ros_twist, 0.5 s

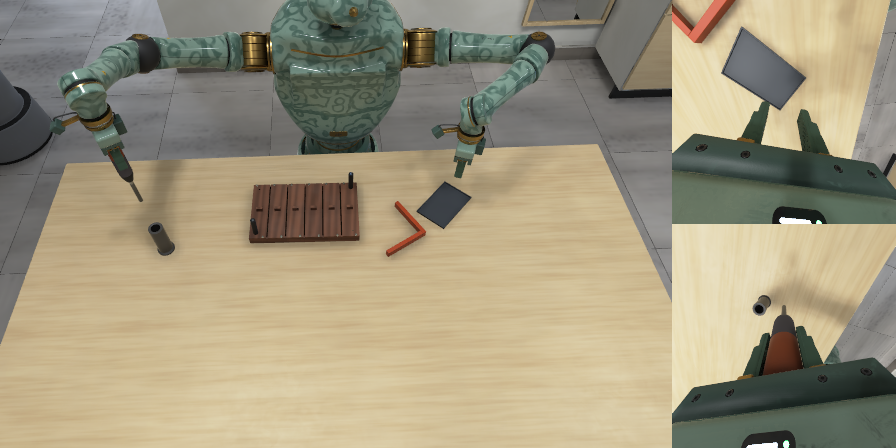R 528 -535 302, 0 -1 -100, -86 -51 0, 34. L 426 337 124, 0 0 -100, -94 33 0, 40. Base. Camera 1361 -21 1190, -58 0 -82, 2 100 -1

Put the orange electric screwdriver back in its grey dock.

right_twist: {linear: {x: 0.023, y: 0.013, z: -0.005}, angular: {x: 0.00, y: 0.00, z: 0.00}}
right_gripper: {position: 0.000}
left_twist: {linear: {x: 0.000, y: 0.000, z: 0.000}, angular: {x: 0.00, y: 0.00, z: 0.00}}
left_gripper: {position: 0.040}
cmd_vel: {linear: {x: 0.000, y: 0.000}, angular: {z: 0.000}}
